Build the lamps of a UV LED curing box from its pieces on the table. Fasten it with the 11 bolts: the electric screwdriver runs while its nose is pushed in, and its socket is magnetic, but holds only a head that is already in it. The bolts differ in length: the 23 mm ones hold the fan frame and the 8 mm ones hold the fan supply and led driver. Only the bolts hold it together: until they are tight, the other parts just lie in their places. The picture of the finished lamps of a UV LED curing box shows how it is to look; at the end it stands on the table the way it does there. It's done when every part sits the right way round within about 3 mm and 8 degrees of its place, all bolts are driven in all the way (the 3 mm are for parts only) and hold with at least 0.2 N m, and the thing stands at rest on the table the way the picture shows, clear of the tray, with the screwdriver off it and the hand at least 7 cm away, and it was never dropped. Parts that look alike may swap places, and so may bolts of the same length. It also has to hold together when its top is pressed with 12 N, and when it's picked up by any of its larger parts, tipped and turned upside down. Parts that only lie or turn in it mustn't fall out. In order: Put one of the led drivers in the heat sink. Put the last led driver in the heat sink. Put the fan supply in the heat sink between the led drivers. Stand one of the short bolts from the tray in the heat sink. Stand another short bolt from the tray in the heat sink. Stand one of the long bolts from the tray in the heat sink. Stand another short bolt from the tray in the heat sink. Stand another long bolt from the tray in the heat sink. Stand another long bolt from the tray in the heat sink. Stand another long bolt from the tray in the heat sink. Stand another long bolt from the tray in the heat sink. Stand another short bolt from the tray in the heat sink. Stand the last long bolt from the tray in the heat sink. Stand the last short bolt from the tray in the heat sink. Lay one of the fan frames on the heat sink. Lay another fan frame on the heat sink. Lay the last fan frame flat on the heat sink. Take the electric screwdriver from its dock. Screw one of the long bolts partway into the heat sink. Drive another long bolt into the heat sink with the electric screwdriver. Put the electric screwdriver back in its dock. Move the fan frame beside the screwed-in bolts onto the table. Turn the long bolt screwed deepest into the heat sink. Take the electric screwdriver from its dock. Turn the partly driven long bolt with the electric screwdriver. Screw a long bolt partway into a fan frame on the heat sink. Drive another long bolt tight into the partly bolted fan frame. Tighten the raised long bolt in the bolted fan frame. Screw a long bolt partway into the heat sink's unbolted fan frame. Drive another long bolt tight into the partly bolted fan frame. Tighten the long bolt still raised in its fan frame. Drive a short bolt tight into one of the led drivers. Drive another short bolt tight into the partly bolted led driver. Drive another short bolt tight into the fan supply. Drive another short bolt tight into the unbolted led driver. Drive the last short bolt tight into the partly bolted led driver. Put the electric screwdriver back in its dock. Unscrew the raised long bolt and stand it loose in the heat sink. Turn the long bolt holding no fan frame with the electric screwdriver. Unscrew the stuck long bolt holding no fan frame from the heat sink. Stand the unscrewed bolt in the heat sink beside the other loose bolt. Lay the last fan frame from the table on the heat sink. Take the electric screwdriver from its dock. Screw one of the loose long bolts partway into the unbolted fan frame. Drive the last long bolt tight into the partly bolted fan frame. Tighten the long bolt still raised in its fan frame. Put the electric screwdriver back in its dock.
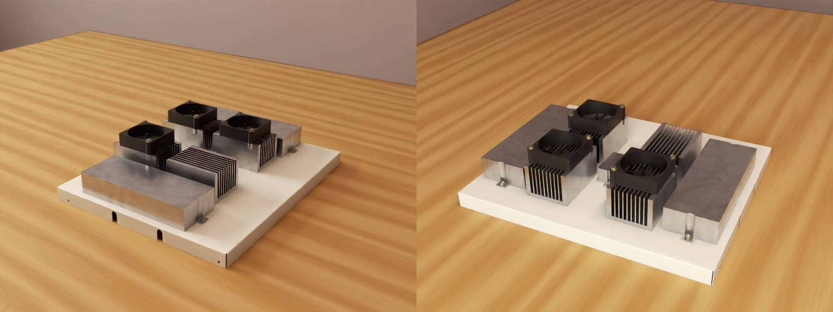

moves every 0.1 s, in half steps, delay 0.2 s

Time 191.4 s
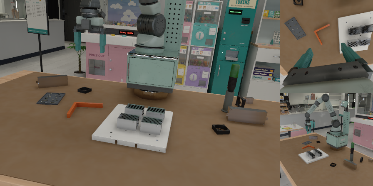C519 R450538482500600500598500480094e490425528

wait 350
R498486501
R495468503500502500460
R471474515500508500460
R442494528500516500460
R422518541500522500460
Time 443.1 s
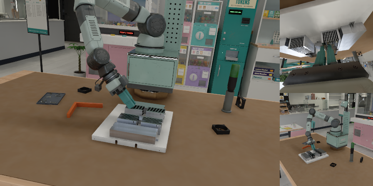C519 R497588464563576487521499598011e440476513

hold
hold
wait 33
R498492501499502503500
R494476499501504504500
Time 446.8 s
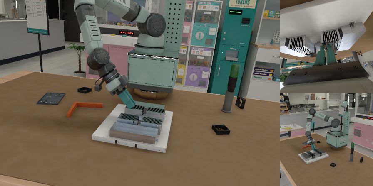C519 R497588464563576487521499598011e440476513

R477466499502516511500
R449474496509536523500
R422486500515554536500
R409496502519562538500
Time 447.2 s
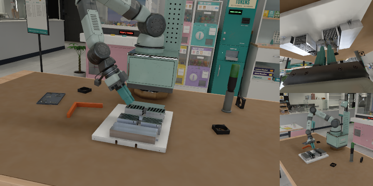C519 R492583464554582481533499594011e443466515

R404500508524566535500
R400504513526568531500
R399504518527570525500
R400504527528570520500
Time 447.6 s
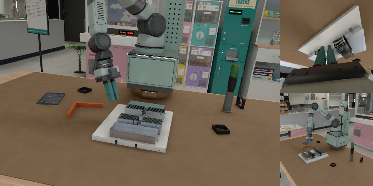C519 R473582465522595478572499569011e459452510

R400504534527572515500
R401506539527574511500
R402510545522574507500
R404510551514576503500e502522474
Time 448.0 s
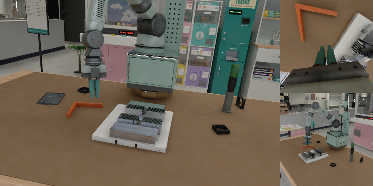C519 R452583472503600490597499524011e471449501

R406510557506578501500
R409508558494578502500
R409510562487576506500
R408514568482578510500
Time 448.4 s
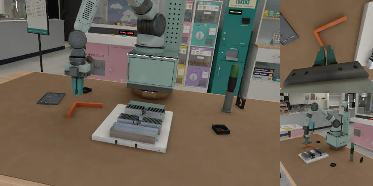C519 R433585482498600495595500470011e467453500

R413516571482574512500
R413518579481576518500
R420520579483572521500
R423522582485570525500e416534650
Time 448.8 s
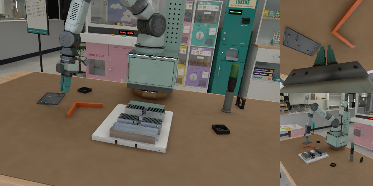C519 R414588497484598486565500424011e450455518

R430522579488564528500
R440522575489558527500
R456522559493544522500
R473528538496528515500
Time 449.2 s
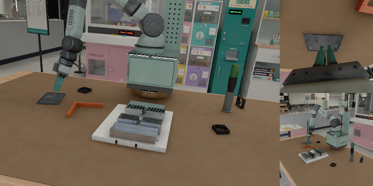C519 R400593514461592491524500403011e435463546

R488528518498512508500
R496520505
R500510500
R502506499
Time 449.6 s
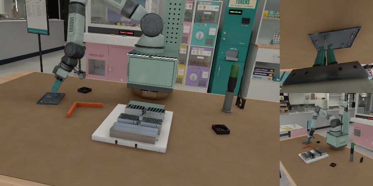C519 R396598519454588495511500401011e431470551

R502506499
hold
R502504499
hold
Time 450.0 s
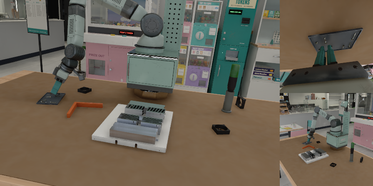C519 R396599519454588495511500401011e431471551

R500502500
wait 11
R500502500
R499506498
R498510497500498500500
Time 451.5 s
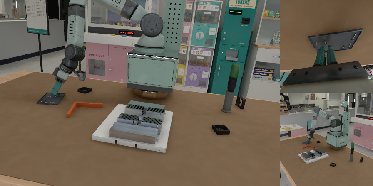C519 R396600519454588495511500401011e430472551

R499512498
R500510500500498500500
R498510501
R500508500
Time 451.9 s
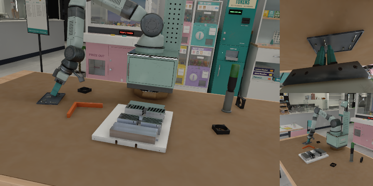C519 R396602518454589494512500401011e430474551

R500506500
hold
R500504500500500500495
hold
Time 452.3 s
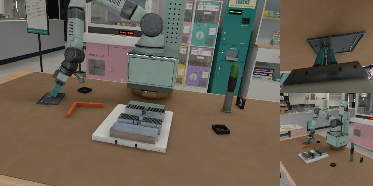C519 R396602518454588494512500401011e429474551

hold
hold
hold
R500504500500500500497
hold
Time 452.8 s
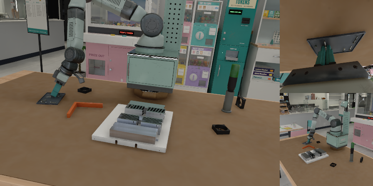C519 R396602518454588494512500401006e429474551

hold
hold
hold
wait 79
R500500500
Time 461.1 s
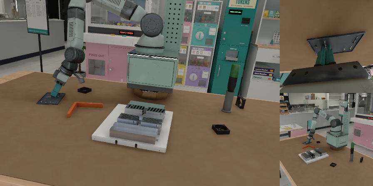C519 R396602518453588494512500401006e429474551

R500482500
R504462492501494497500
R523452467502478489500
R549454440505460479500
R568460422509444474500
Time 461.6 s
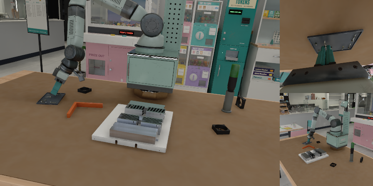C519 R397598517455589493515500401006e433467548

R578470420512434472500
R586476420515430473500
R586478424516430477500
R591478424518426480500
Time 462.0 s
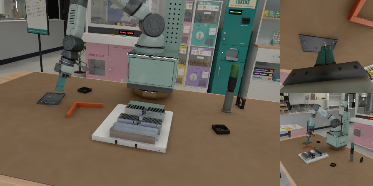C519 R411590502476596485553500416006e446456526

R590482434520426486500
R600480437519422489500
R601480446517424493500e587486433
R603482449511422498500
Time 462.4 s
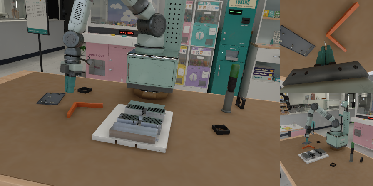C519 R430586487495599491589500454006e464452504

R601486453500422500500
R603488456489422498500
R602490462479422495500
R600490468473426489500
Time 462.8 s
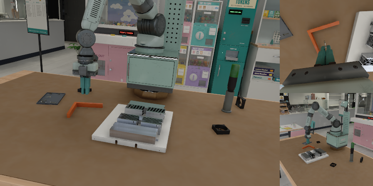C519 R451582477500600494600500509006e474447501

R603488473470426484500
R599488478468430478500
R598488484468432471500
R595490491469434465500
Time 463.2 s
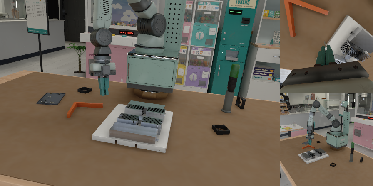C519 R472580471515597480581499559006e461448512

R595492498471436461500
R592496503475438456500e413592535
R579502506481446458500
R554516509489460466500
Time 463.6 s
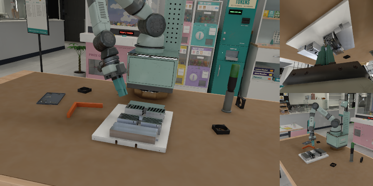C519 R492578469548584476545500589006e443462522

R530524509494478480500
R513520505498490489500
R504512502
R498508501
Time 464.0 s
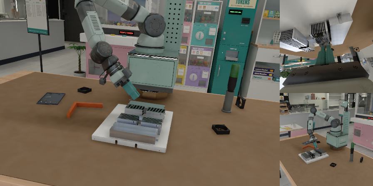C519 R502582471569571485521500598006e435476522

R500508500
R500506500
R500506500
hold
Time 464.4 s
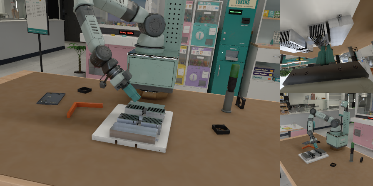C519 R502583471570570486520500598006e435477521

hold
hold
hold
hold
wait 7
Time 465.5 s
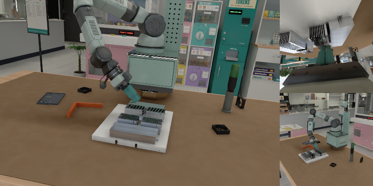C519 R502584471569570486521500598006e435478521

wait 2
R500502500500496500500
R501506502500492500500
R501510502
R501510502
R500508500
R500508500
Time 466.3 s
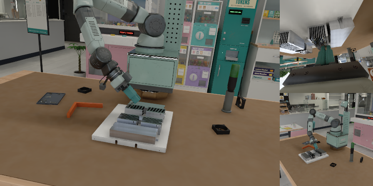C519 R503585472570570488517500599006e435479520

R499510498
R500510500
R500508500
R500508500
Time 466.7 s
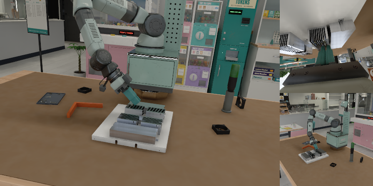C519 R502587471570570488517500599006e434481519

R500500500
hold
hold
hold
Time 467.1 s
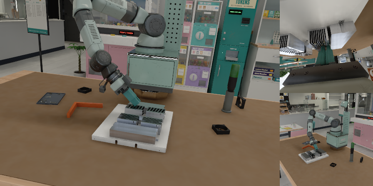C519 R502588471570570488517500599006e434481519

hold
hold
hold
R500500500500500500505
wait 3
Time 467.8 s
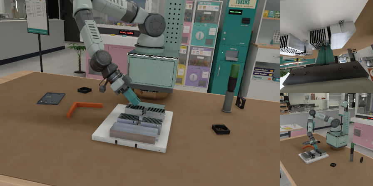C519 R503588471570570488517500599011e434481519

hold
hold
hold
hold
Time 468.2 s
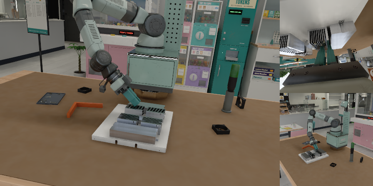C519 R503588471570570488517500599011e434481519

hold
hold
hold
hold
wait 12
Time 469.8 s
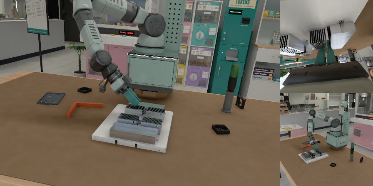C519 R503588471570570488517500599011e434481519

hold
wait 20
R499498498
R494484499499500503500
R488470496500498507500
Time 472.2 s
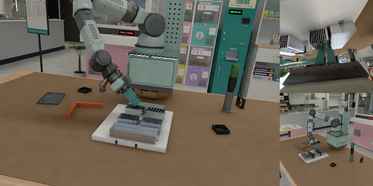C519 R502588471570570488517500599011e434481519

R456470489504496524500
R422478481508494540500
R394488480507494549500
R382496484508492550500
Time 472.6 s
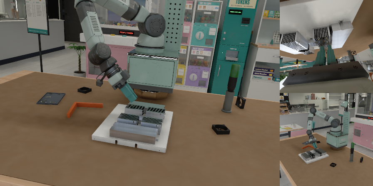C519 R494582469558581491515500599011e442467516

R376504493506492547500
R374508499505492543500
R373510509503492537500
R381512514503492529500
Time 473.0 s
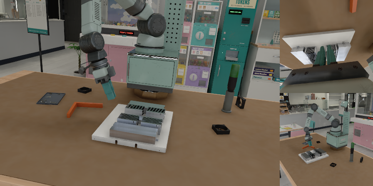C519 R469582467529596497510500600011e454456511

R384512521502492521500
R388512528500492514500
R388514535501492509500e466520525
R393516539501494504500
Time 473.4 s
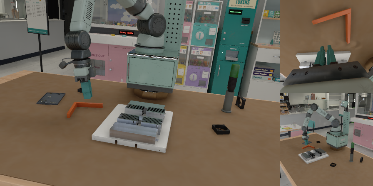C519 R445584471514599499504500600011e452457512

R397516544499494503500
R397516551498494501500
R401516553500494500500
R407518556500494500500
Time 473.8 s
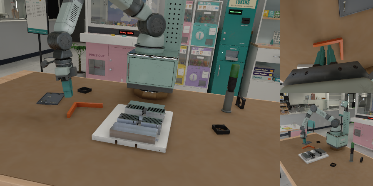C519 R423588480512599500499500600011e443463520

R414520561501492502500
R417522566501494502500
R423526565500494500500
R434528560500496500500
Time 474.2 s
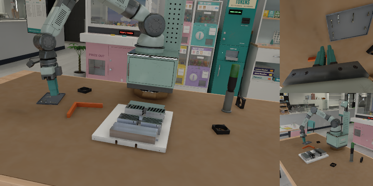C519 R405591493512599501494500600011e435471530

R458530538
R476532521501498502500
R490526510
R497514502
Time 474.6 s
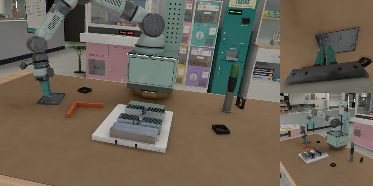C519 R395598502512599501492500600011e430479535

R500506500
R500506500
R500506500
R500506500
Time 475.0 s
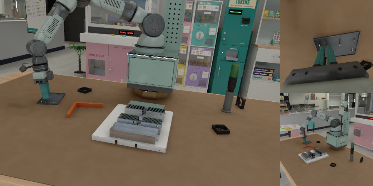C519 R394600502512599501492500600011e429481535

R502504499
hold
hold
hold
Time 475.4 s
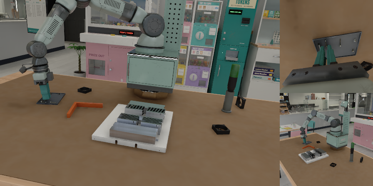C519 R394601502512599501492500600011e429481535

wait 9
R501502502
R504506502500502500500
R505508504500504500500
R506510501
R503510501497502499500
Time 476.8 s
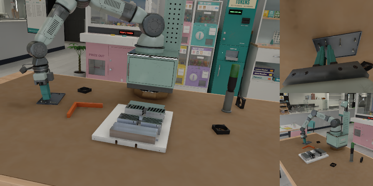C519 R395602502512599501493499600011e429481535

R503512501
R499512503500502500500
R500508500
R500506500500500500495
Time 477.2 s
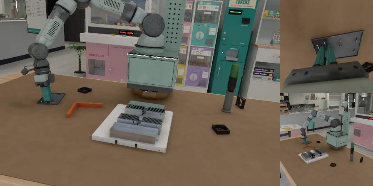C519 R395604503512599500494501600011e428483536

hold
hold
hold
hold
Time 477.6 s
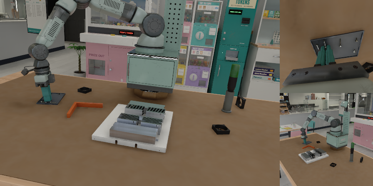C519 R395604503512599500494500600006e428483536

R502506499500500500497
hold
hold
hold
hold
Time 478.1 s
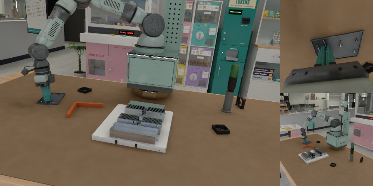C519 R395604503512599500494500600006e428482535

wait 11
R502494499
R502476499
R514458485
R536450464500504500500
R559452441500506500500
R575460429500506500500
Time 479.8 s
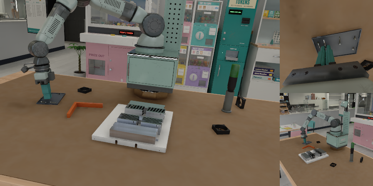C519 R397598501512599500495500600006e431476534

R586466427502506499500
R591470428501506497500
R594474436499506498500e546460447
R599478440500508500500
